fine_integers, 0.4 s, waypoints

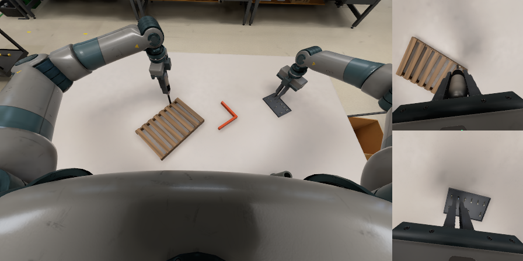R 654 -456 39, 0 0 -100, -83 -56 0, 10. L 595 160 165, 0 1 -100, 100 -4 0, 36. Base. Camera 116 0 711, 42 1 -91, 2 -100 0
65411,-45580,3898,27745,-14678,-65,1006,59492,15979,16504,-22663,-21736,-114,3646,0,0,0

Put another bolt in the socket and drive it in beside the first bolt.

65437,-45572,3889,27743,-14677,-68,1006,59496,16001,16020,-22668,-21762,-96,39,-2,4,1
